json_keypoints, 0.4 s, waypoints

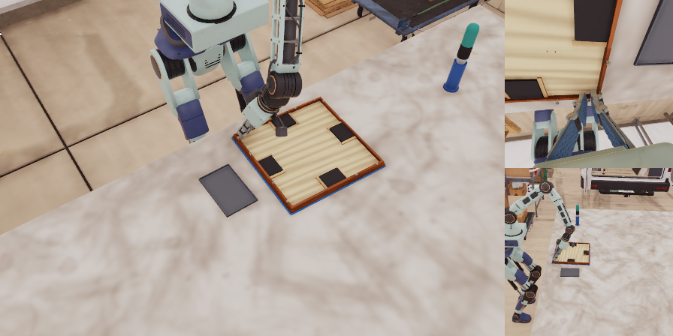R 366 -105 38, -45 -12 -88, 25 -97 0, 10. Base. Camera 1214 -636 1099, -53 34 -78, 56 83 -1
{"arm": {"points": [420.1, -90.9, 144.4, 362.0, -90.7, 38.3, 369.7, -120.2, 38.4]}, "base": [0.0, 0.0, 0.000]}

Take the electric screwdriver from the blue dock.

{"arm": {"points": [420.7, -90.1, 147.3, 362.5, -89.9, 41.3, 370.3, -119.3, 41.3]}, "base": [0.0, -0.1, 0.000]}
